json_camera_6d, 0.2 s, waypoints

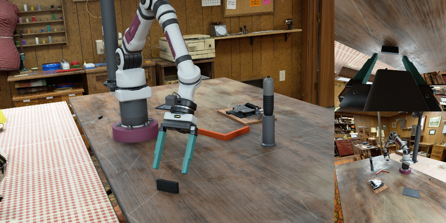R 8 140 1023, -21 95 -23, 86 7 -50, 74. Camera 450, -7 -97 -25
{"arm": {"position": [0.008, 0.140, 1.023], "rotation": [0.459, 0.301, 0.836, 0.863, 0.071, -0.500], "gripper": 0.074}}

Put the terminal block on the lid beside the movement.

{"arm": {"position": [0.009, 0.141, 1.026], "rotation": [0.437, 0.407, 0.802, 0.859, 0.076, -0.507], "gripper": 0.074}}
